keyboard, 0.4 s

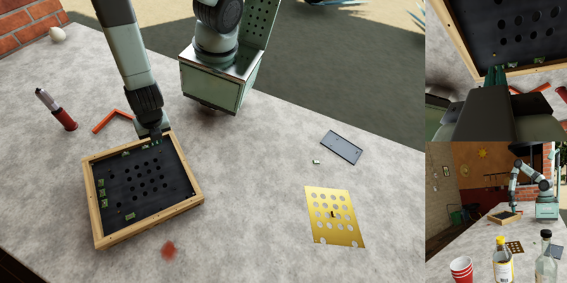R -154 553 358, -6 99 11, -90 -1 -44, 6. Camera 644, 5 84 54, 100 -6 0

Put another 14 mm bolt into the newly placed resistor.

> a7 f4 w1 x6
